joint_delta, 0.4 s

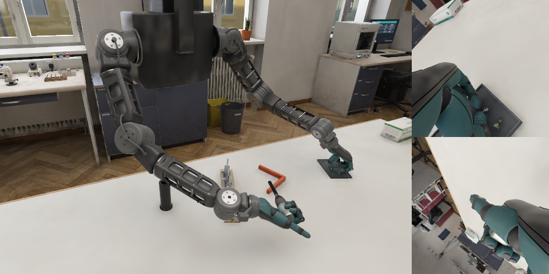R joints 38 8 -47 50 136 -28 64, 685 56 182, 41 76 50, 37 37 -86, 0, tips 65 95 80, 21 39 74, 5 33 67, -11 38 72. L joints 3 35 -1 80 9 -56 47, 516 540 8, 0 0 -100, -74 -67 0, 1, tips 17 -35 106, 18 -59 108, 7 -43 74, -10 -41 66. Torso joints 416. Base. Camera 997 -493 685, -74 49 -46, 55 84 1

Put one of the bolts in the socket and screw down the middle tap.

R502502496501499502507500t498501500i500501495m500502494r500501496 L505493495483492514503500t500500499i500500500m500500499r500500500
